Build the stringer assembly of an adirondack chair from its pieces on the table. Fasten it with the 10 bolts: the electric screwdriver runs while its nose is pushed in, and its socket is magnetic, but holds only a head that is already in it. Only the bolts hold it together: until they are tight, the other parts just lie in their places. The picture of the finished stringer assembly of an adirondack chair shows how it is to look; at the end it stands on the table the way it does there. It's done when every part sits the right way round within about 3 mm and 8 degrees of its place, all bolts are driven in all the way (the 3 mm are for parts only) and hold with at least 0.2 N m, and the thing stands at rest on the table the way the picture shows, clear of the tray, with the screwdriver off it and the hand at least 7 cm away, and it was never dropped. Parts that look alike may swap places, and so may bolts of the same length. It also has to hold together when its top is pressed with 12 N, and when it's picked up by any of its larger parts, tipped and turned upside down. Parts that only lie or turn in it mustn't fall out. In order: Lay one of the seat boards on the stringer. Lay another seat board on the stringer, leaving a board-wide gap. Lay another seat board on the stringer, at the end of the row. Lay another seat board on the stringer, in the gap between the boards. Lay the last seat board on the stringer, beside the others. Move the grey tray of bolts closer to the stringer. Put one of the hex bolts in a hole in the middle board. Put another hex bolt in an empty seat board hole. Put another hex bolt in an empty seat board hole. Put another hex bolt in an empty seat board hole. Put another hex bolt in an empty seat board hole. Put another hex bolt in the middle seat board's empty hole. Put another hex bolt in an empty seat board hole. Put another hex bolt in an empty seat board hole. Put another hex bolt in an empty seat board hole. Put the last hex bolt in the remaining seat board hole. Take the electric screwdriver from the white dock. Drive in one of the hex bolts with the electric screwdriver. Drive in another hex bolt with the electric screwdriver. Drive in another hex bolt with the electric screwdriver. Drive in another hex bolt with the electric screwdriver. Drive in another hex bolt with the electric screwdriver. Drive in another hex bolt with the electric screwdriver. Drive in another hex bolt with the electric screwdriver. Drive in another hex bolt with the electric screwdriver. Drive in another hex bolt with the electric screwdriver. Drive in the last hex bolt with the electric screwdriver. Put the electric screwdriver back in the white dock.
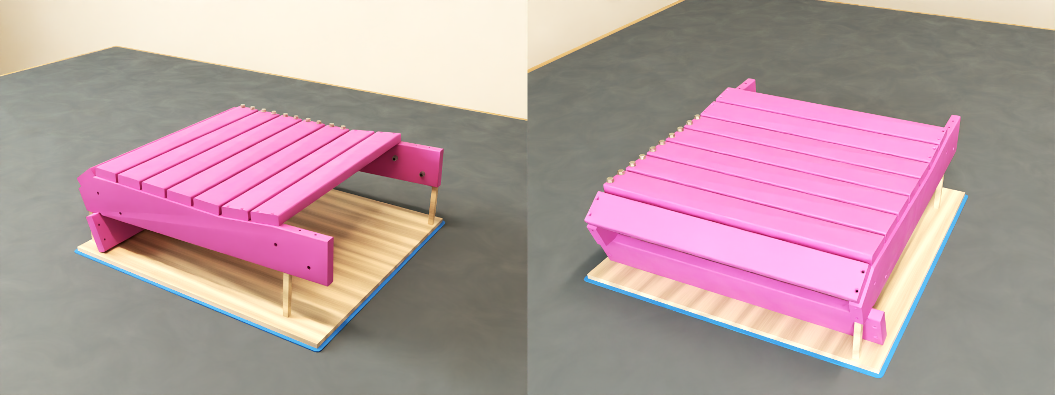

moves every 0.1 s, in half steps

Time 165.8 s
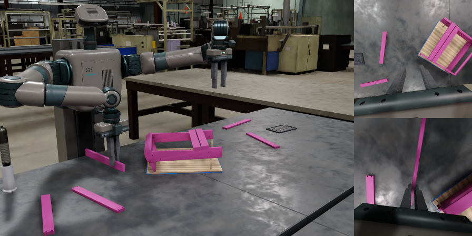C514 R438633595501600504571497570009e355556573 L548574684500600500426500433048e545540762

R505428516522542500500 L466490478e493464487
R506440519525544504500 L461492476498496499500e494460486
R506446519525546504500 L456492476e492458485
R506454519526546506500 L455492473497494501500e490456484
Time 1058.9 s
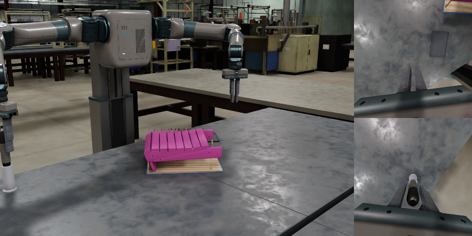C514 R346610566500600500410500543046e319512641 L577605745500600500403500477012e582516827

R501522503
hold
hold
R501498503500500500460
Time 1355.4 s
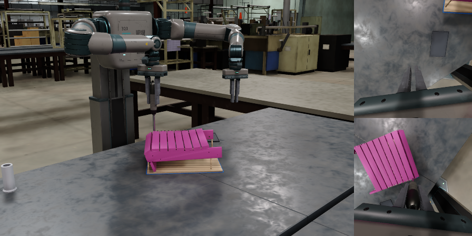C514 R473590668500600500410500543030e405518617 L577605745500600500403500477012e582516828

hold
hold
hold
hold
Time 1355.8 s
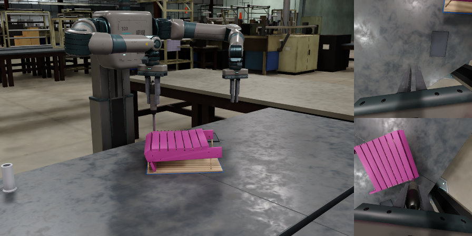C514 R473590668500600500410500543030e405518617 L577605745500600500403500477012e582516828

R498506499
R497506501
hold
hold
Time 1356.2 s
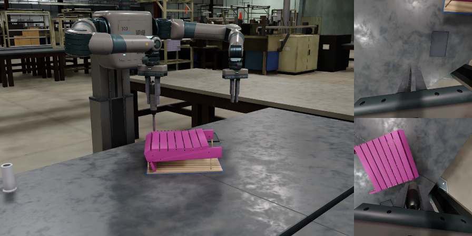C514 R473590668500600500410500543030e405518617 L577605745500600500403500477012e582516828

hold
hold
R497506501
hold
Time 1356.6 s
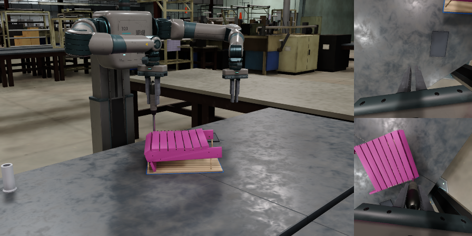C514 R473590668500600500410500543030e405518617 L577605745500600500403500477012e582516828

hold
R496506498
hold
hold
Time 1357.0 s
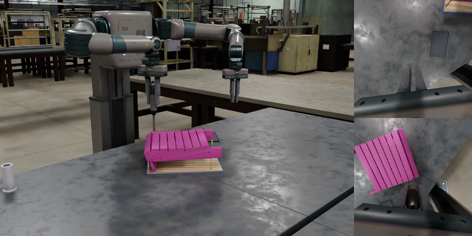C514 R473590668500600500410500543030e405518617 L577605745500600500403500477012e582516828

hold
R498506499
hold
hold
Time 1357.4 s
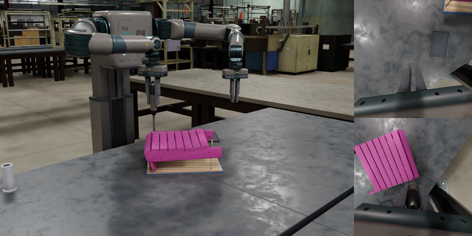C514 R473590668500600500410500543030e405518617 L577605745500600500403500477012e582516828

hold
R496506500
R496502500
R497496501
R498492499
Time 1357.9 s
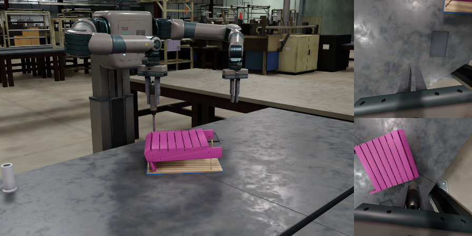C514 R473590668500600500410500543030e405518617 L577605745500600500403500477012e582516828

hold
hold
hold
hold
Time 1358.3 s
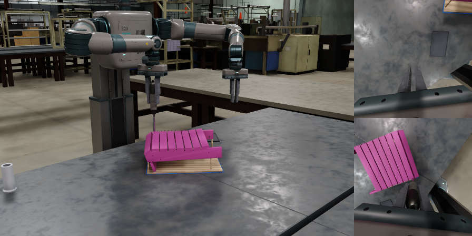C514 R473589668500600500410500543030e405517617 L577605745500600500403500477012e582516828

hold
hold
hold
hold
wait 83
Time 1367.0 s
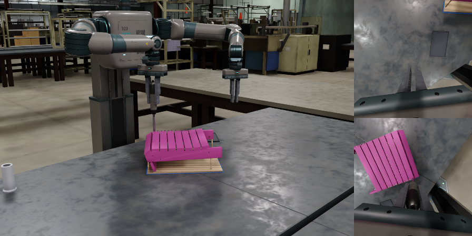C514 R473589668500600500410500543030e405517617 L577605745500600500403500477012e582516828

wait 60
R497496501
R496486500
R494472499
R488458496e491468495
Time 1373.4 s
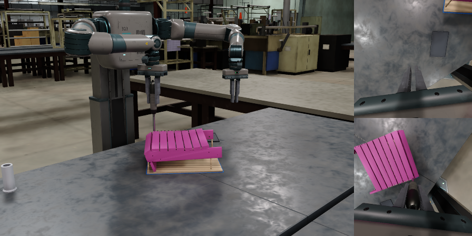C514 R473588668500600500410500543030e405517616 L577605745500600500403500477012e582516828

R479452489 Le500500496
R462458474
R442464455
R421476435
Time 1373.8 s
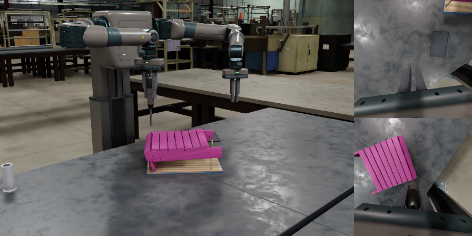C514 R469582665500600500410500543030e399511615 L577605745500600500403499477012e582516828

R402482423
R390486415
R385488413
R383488407
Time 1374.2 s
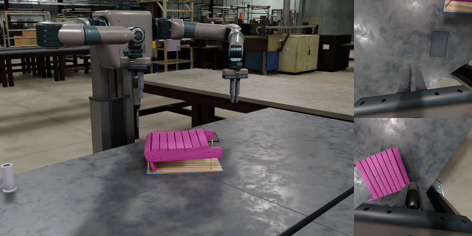C514 R453580652501600500410500543030e376510616 L577605745500600500403500477012e582516828

R384488406
R385488404
R386490406
R382494409
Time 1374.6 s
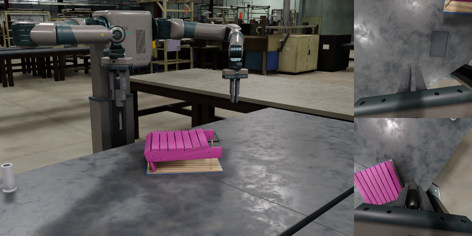C514 R436579637501600500410500543030e352509622 L577605745500600500403500477012e582516828

R379496412
R380496410
R381496408
R380496405
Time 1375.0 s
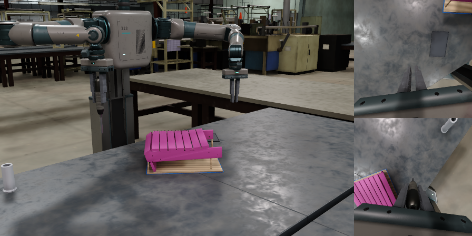C514 R418578623501600500410500543030e333509631 L577605745500600500403500477012e582516828

R376498404
R375498405
R376498408
R380496410
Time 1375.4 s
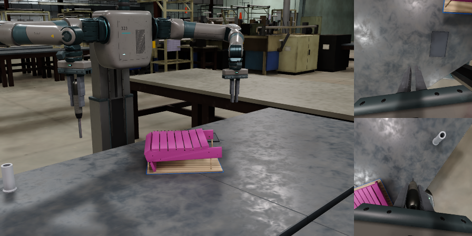C514 R400579608501600501410500543030e320509640 L577605745500600500403500477012e582516828

R380496410
R381498406
R381500404
R382502405
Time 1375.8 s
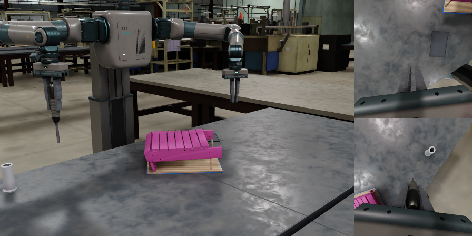C514 R382579594501600501410501543030e314508646 L577605745500600500403500477012e582516828

R382504409
R384506410
R386508411
R392510416
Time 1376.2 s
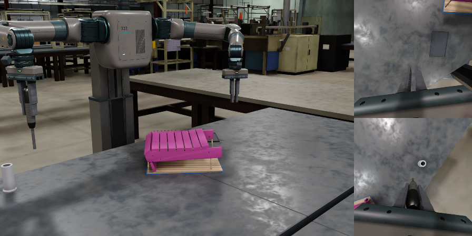C514 R364580579501600501410501543030e313508647 L577605745500600500403500477012e582516828

R401512425
R417512438
R433512450
R453514465
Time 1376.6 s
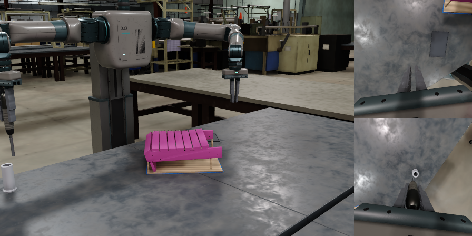C514 R350583568501600501410501543030e314508646 L577605745500600500403500477012e582516827

R469512477
R484508487
hold
hold
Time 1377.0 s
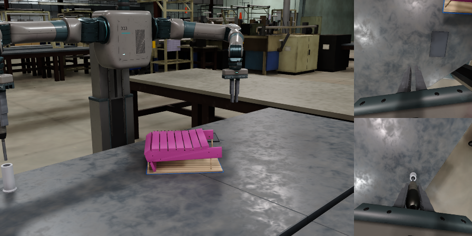C514 R346585565501600500410501543030e315509644 L577605745500600500403500477012e582516828

hold
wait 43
R500496504
R501504507
R501516507
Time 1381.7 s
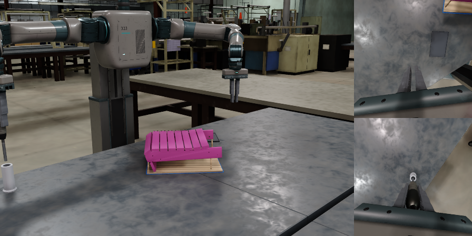C514 R346586565501600500410501543030e315509644 L577605745500600500403500477012e582516828

R501534507
R500550504
R502562505
R502570505
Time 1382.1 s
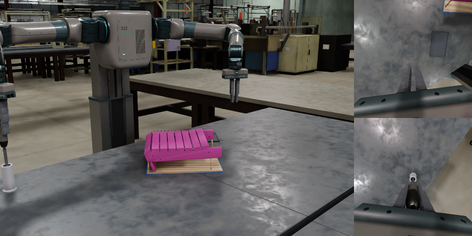C514 R346594565501600500410501543030e316510644 L577605745500600500403500477012e582516828

R502574505
R499574506
R498564504
R498554504
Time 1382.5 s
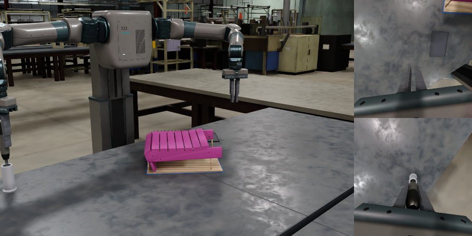C514 R346606565501600500410501543030e318512642 L577605745500600500403500477012e582516828

R499540502
R499528502
R499518502
R499512502
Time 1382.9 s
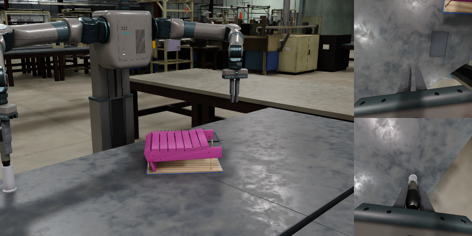C514 R346611565501600500410501543030e319513641 L577605745500600500403500477012e582516828

R501510503
R501506503
R503502504
hold
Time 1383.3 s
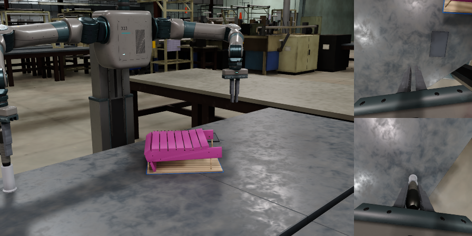C514 R346613565501600500410500543030e320514641 L577605745500600500403500477012e582516828

hold
hold
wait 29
R501496503500500500524
R501498503
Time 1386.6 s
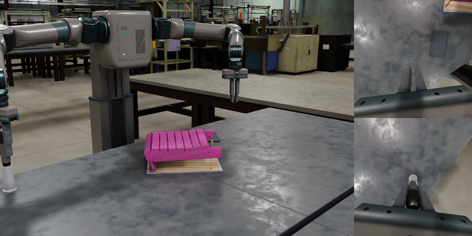C514 R347613565500600500410500543047e320514641 L577605745500600500403500477012e582516827

hold
hold
hold
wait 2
R499488502
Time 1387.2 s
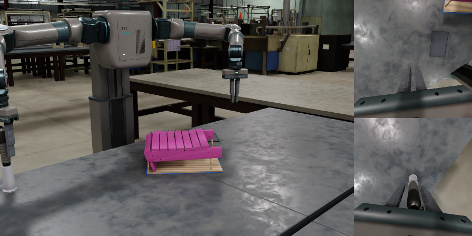C514 R347613565500600500410500543054e320514640 L577605745500600500403500477012e582516827

R499476502
R499452502
R499428502
R501402503
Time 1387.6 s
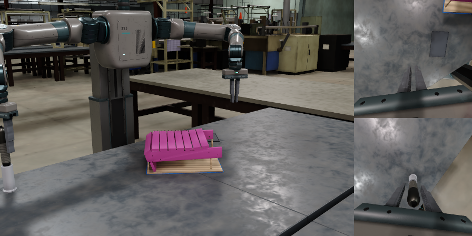C514 R346608565500600500410500543054e319513642 L577605745500600500403500477012e582516827

R502380505
R503372508
R503374508
R501388507500500500500
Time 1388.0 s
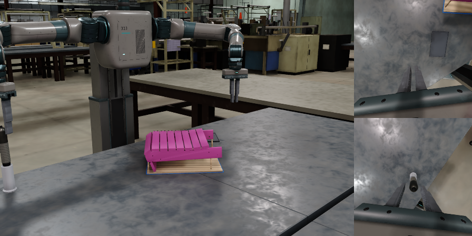C514 R347590566500600500410501543054e315509645 L577605745500600500403500477012e582516827

R498404504
R499424502
R497444501
R497462501
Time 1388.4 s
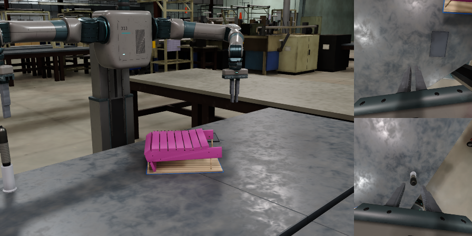C514 R347577566500600500410501543054e314508645 L577605745500600500403500477012e582516827

hold
hold
hold
hold
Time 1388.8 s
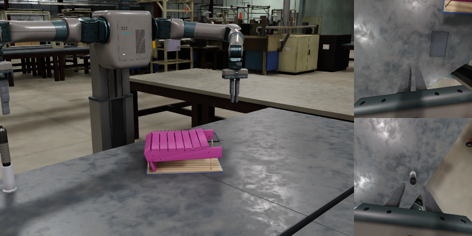C514 R346575566500600500410500543054e314507645 L577605745500600500403500477012e582516827

hold
hold
hold
hold
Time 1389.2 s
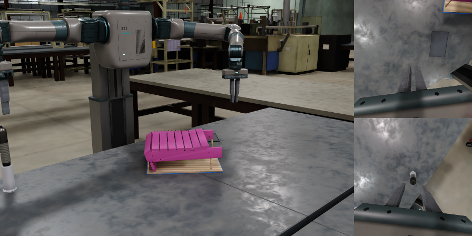C514 R346575566500600500410500543054e314507645 L577605745500600500403500477012e582516827

hold
hold
hold
hold
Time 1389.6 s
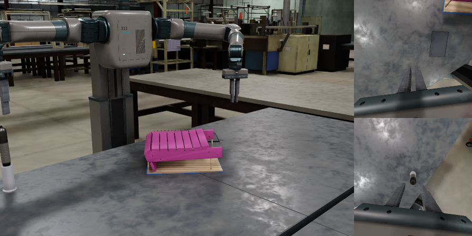C514 R346575566500600500410500543054e314507645 L577605745500600500403500477012e582516827

done
